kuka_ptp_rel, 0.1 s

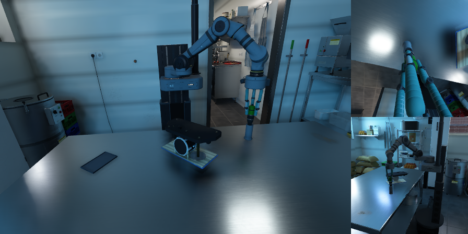R joints -21 -37 46 90 -14 52 -18, 428 410 168, 0 -1 -100, 89 -46 0, 35. Torso joints 813. Base. Camera 1292 -33 512, -93 2 -37, 4 100 -5

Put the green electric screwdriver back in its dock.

PTP_REL {A1 0.02, A2 -0.02, A3 0.33, A4 -0.01, A5 0.10, A6 -0.37, A7 0.12}
GRIP(0.0)
